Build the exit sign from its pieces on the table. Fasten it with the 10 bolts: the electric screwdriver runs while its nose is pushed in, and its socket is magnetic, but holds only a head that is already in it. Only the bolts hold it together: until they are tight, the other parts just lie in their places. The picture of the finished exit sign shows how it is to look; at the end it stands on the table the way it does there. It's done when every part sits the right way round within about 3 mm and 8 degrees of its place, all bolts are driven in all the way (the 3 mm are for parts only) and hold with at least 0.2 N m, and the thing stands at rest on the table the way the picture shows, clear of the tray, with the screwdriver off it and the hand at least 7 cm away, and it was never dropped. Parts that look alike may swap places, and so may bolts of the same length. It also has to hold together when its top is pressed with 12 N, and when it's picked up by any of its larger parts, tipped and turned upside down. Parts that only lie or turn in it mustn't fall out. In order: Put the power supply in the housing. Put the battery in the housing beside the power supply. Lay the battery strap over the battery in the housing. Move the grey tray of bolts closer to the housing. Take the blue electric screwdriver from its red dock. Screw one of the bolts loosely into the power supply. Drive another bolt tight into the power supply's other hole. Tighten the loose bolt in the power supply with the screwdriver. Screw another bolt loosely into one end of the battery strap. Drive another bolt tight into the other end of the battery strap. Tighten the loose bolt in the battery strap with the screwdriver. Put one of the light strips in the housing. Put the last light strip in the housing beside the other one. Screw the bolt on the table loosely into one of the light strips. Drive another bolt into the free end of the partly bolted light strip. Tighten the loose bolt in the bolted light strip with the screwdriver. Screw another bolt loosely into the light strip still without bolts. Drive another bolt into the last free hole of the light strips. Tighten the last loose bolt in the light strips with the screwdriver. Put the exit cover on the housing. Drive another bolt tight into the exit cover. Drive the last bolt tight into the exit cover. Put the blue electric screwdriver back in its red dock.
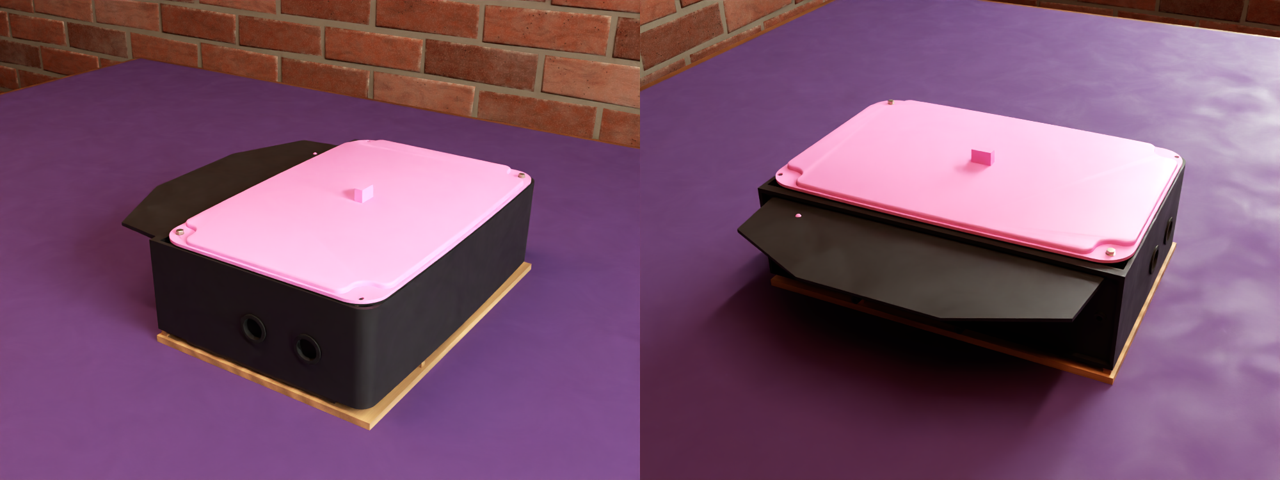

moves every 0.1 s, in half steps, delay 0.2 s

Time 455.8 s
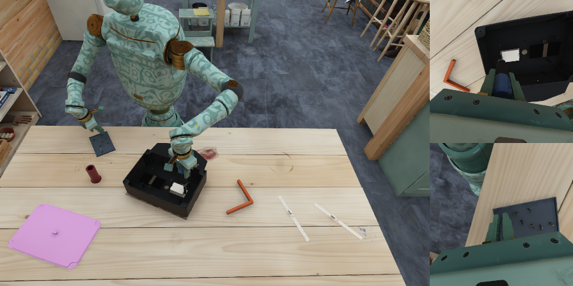C549 R361763495528594518554500416008e322722553 L477728406500600499427501569027e523664462

L501508503
hold
hold
hold
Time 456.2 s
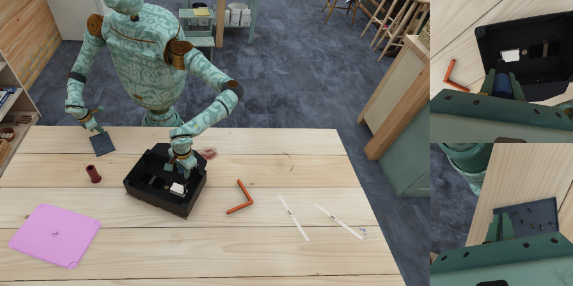C549 R361763495528594518554500416008e322722553 L477728406500600499427501569027e523664462

hold
hold
L504508502
hold
